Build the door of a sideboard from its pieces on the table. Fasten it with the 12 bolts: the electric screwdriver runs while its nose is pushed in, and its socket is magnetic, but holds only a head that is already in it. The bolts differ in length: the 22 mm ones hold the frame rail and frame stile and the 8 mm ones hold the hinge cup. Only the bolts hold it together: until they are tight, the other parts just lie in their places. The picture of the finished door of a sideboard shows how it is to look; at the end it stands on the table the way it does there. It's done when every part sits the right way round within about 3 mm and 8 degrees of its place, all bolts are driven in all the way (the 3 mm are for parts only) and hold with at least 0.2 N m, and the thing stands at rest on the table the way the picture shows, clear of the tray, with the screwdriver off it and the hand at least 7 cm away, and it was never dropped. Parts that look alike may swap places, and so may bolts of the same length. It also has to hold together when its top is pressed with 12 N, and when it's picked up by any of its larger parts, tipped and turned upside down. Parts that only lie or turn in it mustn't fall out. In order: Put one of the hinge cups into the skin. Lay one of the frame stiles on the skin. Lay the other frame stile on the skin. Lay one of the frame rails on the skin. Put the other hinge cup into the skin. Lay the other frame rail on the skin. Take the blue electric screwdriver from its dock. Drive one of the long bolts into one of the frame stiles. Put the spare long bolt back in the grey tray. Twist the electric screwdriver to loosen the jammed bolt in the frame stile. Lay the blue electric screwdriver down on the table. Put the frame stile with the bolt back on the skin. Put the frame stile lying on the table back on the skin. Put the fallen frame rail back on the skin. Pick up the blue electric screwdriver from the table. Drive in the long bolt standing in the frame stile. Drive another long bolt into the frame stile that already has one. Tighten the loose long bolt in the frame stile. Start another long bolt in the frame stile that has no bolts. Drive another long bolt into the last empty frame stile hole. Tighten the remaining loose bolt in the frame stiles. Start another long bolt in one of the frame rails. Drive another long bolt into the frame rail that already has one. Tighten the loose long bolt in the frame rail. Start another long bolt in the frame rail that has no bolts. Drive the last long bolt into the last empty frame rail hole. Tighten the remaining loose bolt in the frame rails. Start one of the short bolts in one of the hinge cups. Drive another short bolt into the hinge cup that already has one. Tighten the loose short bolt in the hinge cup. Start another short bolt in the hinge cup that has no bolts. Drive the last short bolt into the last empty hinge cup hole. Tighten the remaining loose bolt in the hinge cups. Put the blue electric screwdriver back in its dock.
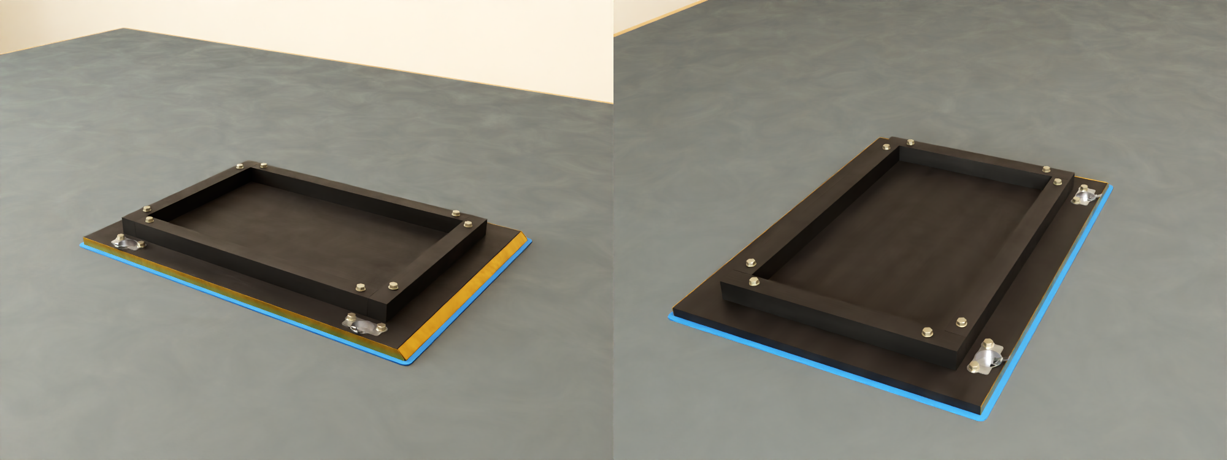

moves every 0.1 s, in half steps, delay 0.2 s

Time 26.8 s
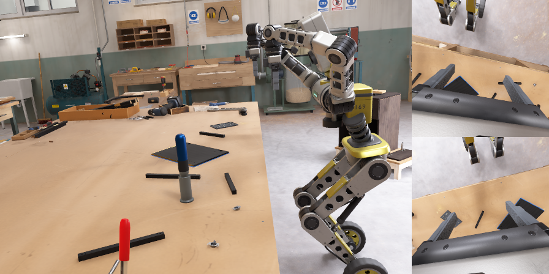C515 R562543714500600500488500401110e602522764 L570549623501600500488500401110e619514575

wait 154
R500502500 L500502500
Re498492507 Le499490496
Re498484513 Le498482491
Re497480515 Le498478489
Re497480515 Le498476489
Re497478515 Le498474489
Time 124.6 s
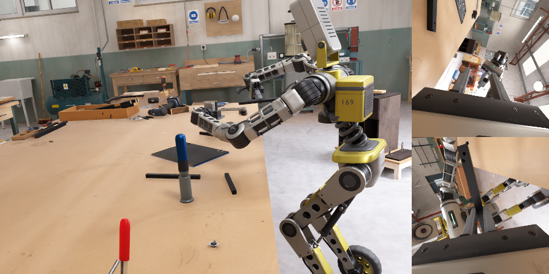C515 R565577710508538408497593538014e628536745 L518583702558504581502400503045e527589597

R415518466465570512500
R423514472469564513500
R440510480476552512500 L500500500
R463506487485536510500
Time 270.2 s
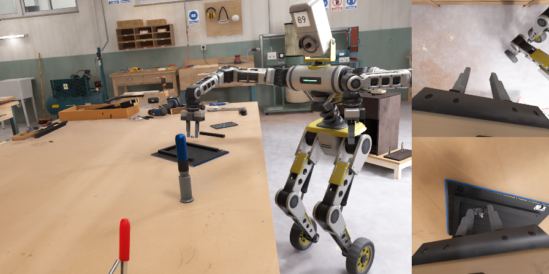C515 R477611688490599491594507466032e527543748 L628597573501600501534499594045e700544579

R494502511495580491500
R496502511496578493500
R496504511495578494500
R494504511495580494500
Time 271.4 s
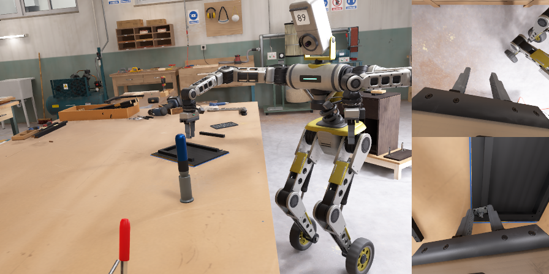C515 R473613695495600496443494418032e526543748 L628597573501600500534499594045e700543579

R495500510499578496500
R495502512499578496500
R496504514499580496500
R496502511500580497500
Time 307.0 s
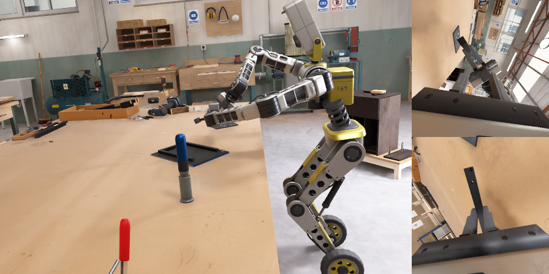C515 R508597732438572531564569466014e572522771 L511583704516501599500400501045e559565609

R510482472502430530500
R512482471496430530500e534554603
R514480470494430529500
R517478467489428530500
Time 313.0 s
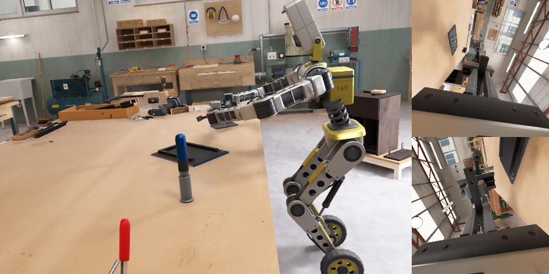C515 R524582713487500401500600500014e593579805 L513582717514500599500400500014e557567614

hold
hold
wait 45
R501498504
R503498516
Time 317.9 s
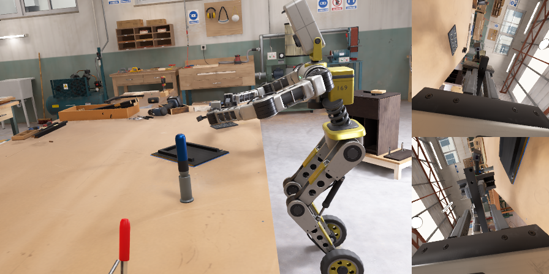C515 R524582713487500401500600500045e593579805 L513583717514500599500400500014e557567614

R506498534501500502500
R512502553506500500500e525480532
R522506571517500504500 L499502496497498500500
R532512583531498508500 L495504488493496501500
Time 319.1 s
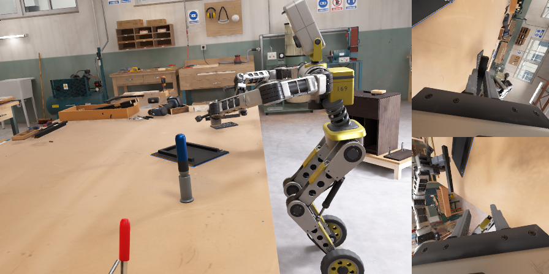C515 R543590753489561421480576561045e616557825 L505591698492538592496407537014e561551602

R557518602564476503500 L458538399447468485500e503430516
R559516605564474500500 L459536401449470484500e496452522
R558514601561474500500 L462536401449470481500e490474528
R553512592556474497500 L463536400449470478500e482492531
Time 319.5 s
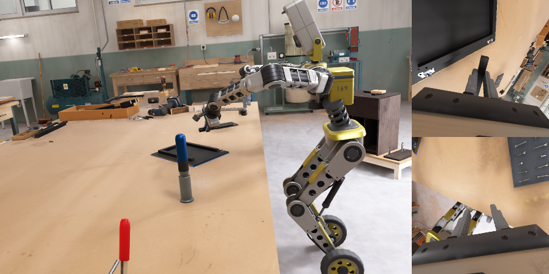C515 R557595777495592461463535586045e625551827 L494600674478574564474433569014e563535602

R542508572544480496500 L465534398451468474500e475510538
R526504546529486496500 L467536401453468470500e468528546
R515504524516492497500 L472534410455470470500e464542553
R504500510 L476528420462474472500
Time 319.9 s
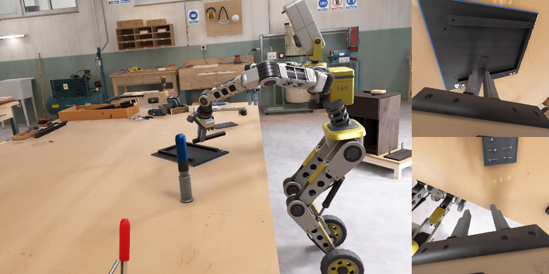C515 R566597794499600493451505587045e632550828 L488606655480592533452462579014e560532608

L485522437472480477500e470546557
L492516460481488484500
L499510480489494491500
hold
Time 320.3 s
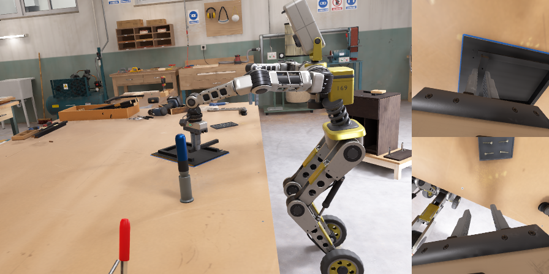C515 R568597797500600500448500585045e633549828 L482612636497600502432496573014e553541619

hold
hold
hold
hold
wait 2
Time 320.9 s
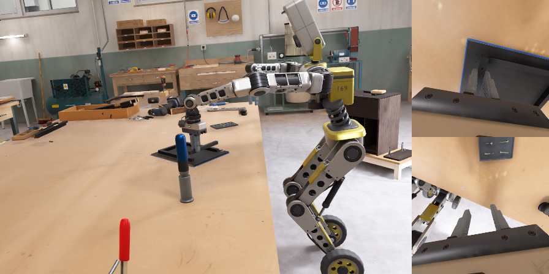C515 R568597797500600500448500585045e633550828 L482613635500600499431500572014e552543623

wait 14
L503500497
L509504495
L513506491
L518510490
L516514491501500502500
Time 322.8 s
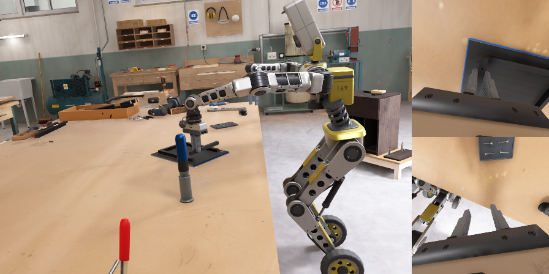C515 R568597797500600500448500585045e633550828 L483614634500600499431500572014e552543621

L510518494e507510478
L503518497
L500518500
L498514501
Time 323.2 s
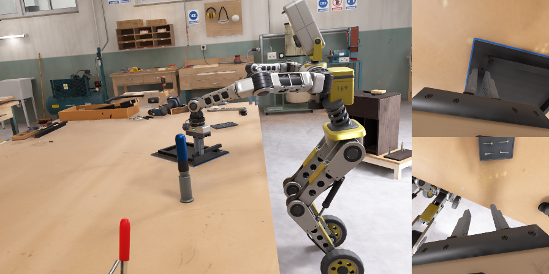C515 R568597797500600500448500585045e633550828 L486617632499600500431499572014e554543616

L498514501
L498512501
L497508503
L500506503
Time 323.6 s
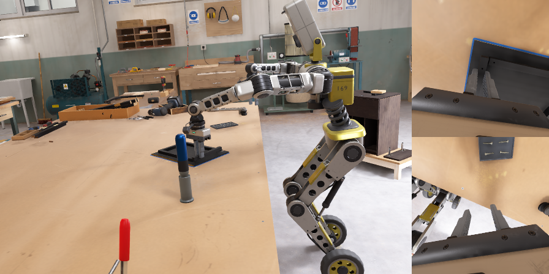C515 R568597797500600500448500585045e633550828 L486620633499600500431499572014e554545616

L500506503
L500508500
L499506498
L499506498
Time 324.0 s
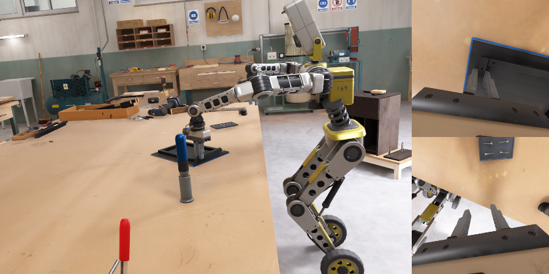C515 R568597797500600500448500585045e633550828 L486621633499600500431499572014e554546617

L499506498
hold
L502506499
hold
hold
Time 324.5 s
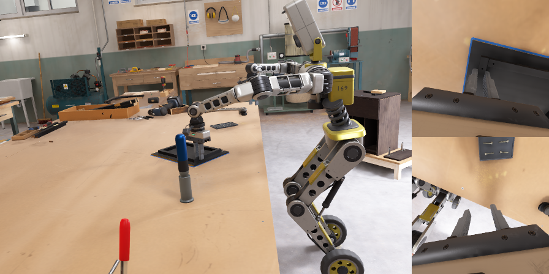C515 R568597797500600500448500585045e633550828 L485622633499600500431499572014e553547618

R500500500
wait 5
L502504499500500500520
hold
L502502499
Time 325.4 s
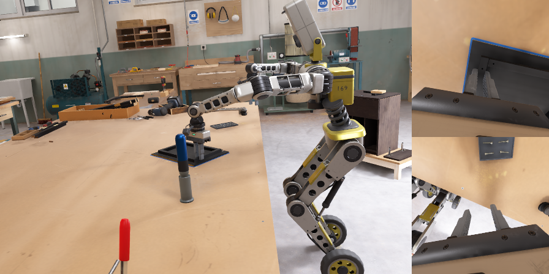C515 R568597797500600500448500585045e633550828 L485622633498600499431499572014e553546617

L500498500
hold
hold
hold
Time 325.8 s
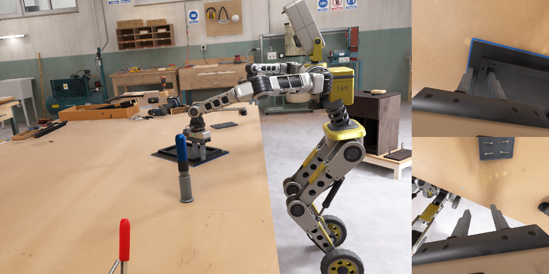C515 R568597797500600500448500585045e633550828 L485622633498600499431499572034e554546617

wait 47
L500492500
L500480503
L500462500
L500446497500500500536
L501436486497500503500
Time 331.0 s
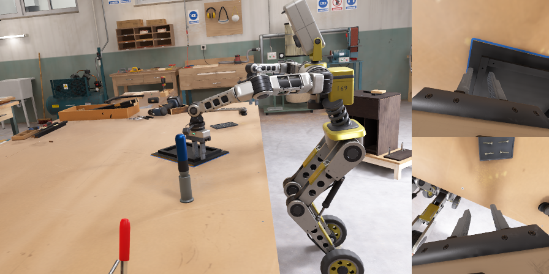C515 R568597797500600500448500585045e633550828 L485620633498600499431499572034e554545617

L501438470495502507500
L503454445491504514500
L503472424487506519500
L504484407484506524500e546492425
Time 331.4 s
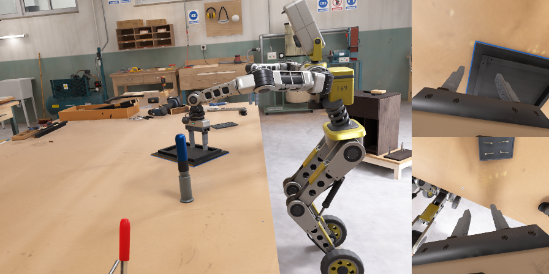C515 R568597797500600500448500585045e633550828 L486608630496600498431499572070e556539613

L502486398483508526500
L502486395481508527500e556510427
L502488395481506527500
L502486395481506527500
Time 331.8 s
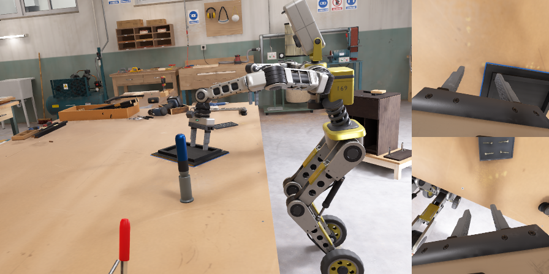C515 R568597797500600500448500585045e633550828 L486603611479597487435496576070e566536599

L503484397481506527500
L504484398480506525500e559524449
L506486397480506525500
L506486397480506525500
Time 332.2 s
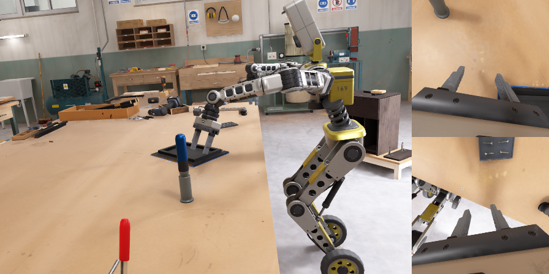C515 R568597797500600500448500585045e633550828 L487600589460588476440494580070e578538586

L507484401480506525500
L507482401478506527500
L509482400478504527500
L505484405480504523500
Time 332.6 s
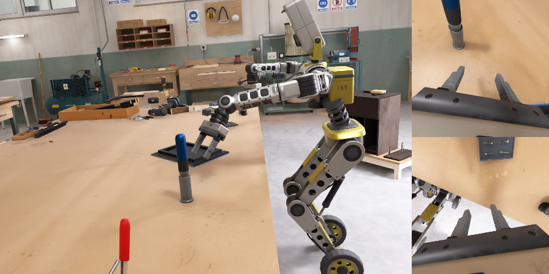C515 R568597797500600500448500585045e633549828 L488597568443575466445496583070e590543577

R500500500 L502486419483504520500
L500490442486502515500
L500494463492502509500
L500496482495500504500
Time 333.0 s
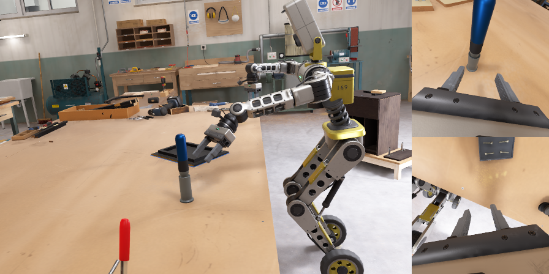C515 R568597797500600500448500585045e633549828 L489594548430558458448499585070e598547573

hold
hold
hold
hold
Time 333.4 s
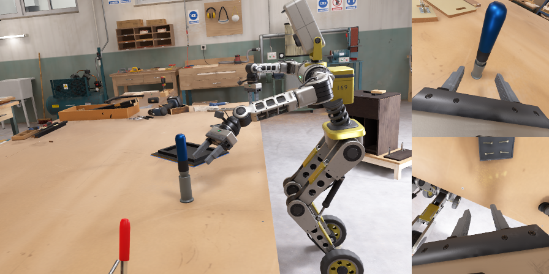C515 R568597797500600500448500585045e633549828 L489593543428554456448500586070e599548573

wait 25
L495502497
L484506490
L470510484
L456514474501498502500
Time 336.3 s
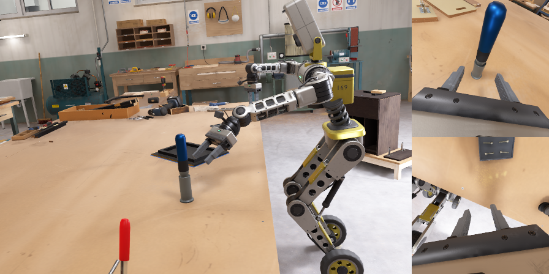C515 R568597797500600500448500585045e633549828 L489593543428554456448500586070e599548573

L454512471
L461508476500498500500
L467502481
L470500484
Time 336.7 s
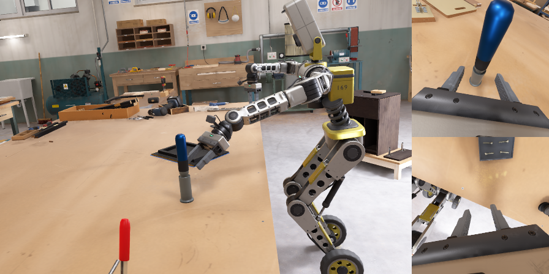C515 R568597797500600500448500585045e633549828 L481595538428554456448500585070e588547578

L474500485
L484498490
L492498494
hold
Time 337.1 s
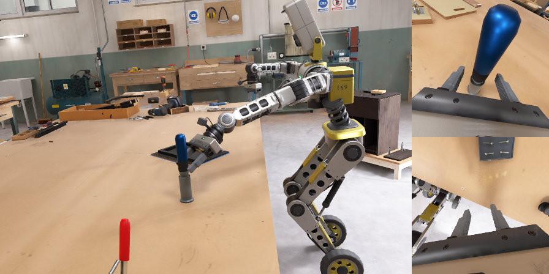C515 R568597797500600500448500585045e633549828 L474596534428554456447500585070e579549583

hold
hold
L500500500498500501460
L500500500500500500460
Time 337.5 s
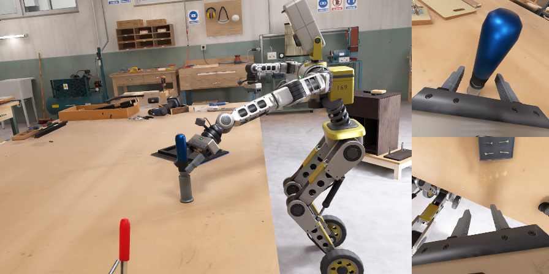C515 R568597797500600500448500585045e633549828 L473596533428554456447500585070e578549585

L500500500500500500460
L500500500500500500490
L500500500500500500490
L500500500500500500490
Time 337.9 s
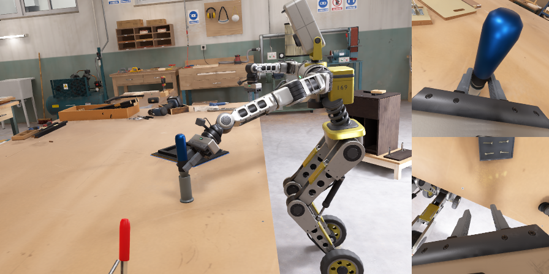C515 R568597797500600500448500585045e633549828 L473596533428554455447500585035e578549585

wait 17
L500494500
L500488500
L500474500
L502462499
L500444500
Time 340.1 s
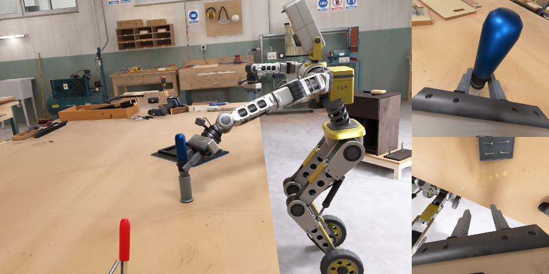C515 R568597797500600500448500585045e633549828 L473595533428554455447500585035e578549584

L498432501
L500420503
L500416500
L500418500
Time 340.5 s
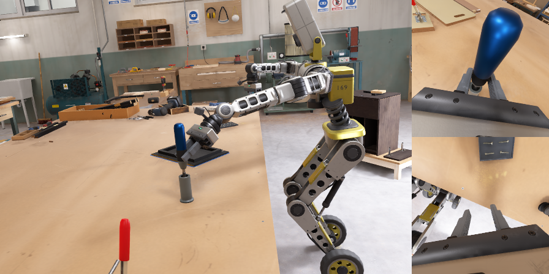C515 R568597797500600500448500585045e633549828 L473587533428554456447500585035e580545583

L498428501
L500448500
L500468500
hold
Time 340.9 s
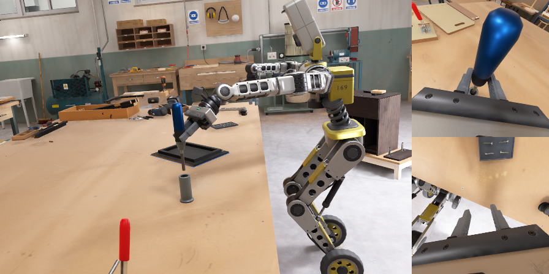C515 R568597797500600500448500585045e633549828 L473569533428554456447500585035e580540583

L498494501
hold
hold
hold
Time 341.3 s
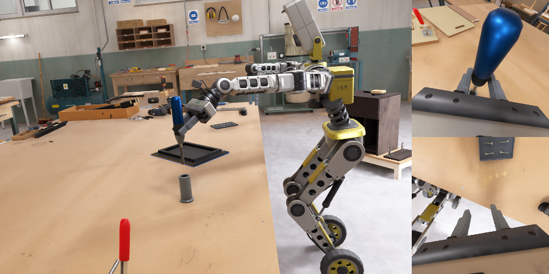C515 R568597797500600500448500585045e633549828 L473565533428554456447500585035e580539584

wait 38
R494502500500500500540
R480504499500502500540
R459508496500504500540
R434508491500504500533
R416508488500506500500
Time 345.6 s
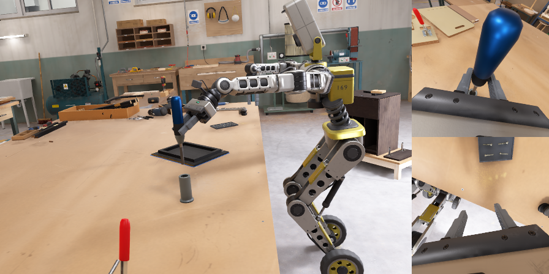C515 R566597797500600500448500586077e631549828 L473565533428554456447500585035e580539584

R404508487500508500500
R399510487501508502500
R396510484501508502500
R398510483501508502500e411498455
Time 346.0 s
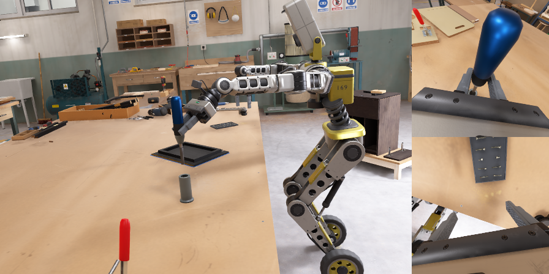C515 R550599794501600500452501588110e615550824 L473565533428554456447500585035e580539584

R399510484501510502500 Le500498503
R402510487500508503500
R410510488500506503500
R430508489501506502500
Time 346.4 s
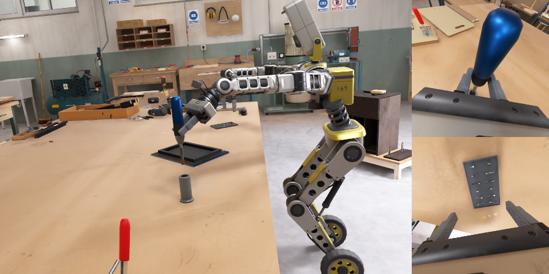C515 R528601791501600500458500591110e596551815 L473565533428554456447500585035e580539584

R455506494
R476504500
hold
hold
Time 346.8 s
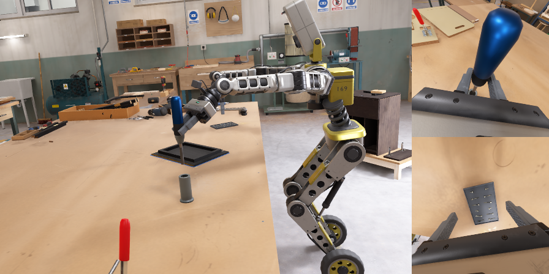C515 R513603788501600500461500592110e583551804 L473565533428554456447500585035e580539584

R501500502498502501500
hold
R500500500500500500500
hold
